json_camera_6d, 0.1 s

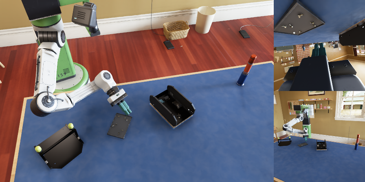R -48 115 1196, 59 81 1, 71 -52 48, 5. Base. Camera 1819, 0 -66 -75
{"arm": {"position": [-0.048, 0.115, 1.196], "rotation": [-0.388, 0.274, 0.880, 0.710, -0.519, 0.475], "gripper": 0.005}, "base": [0.000, 0.000, 0.000]}

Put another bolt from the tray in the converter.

{"arm": {"position": [-0.019, 0.078, 1.187], "rotation": [-0.452, 0.214, 0.866, 0.696, -0.522, 0.493], "gripper": 0.000}, "base": [0.000, 0.000, 0.000]}
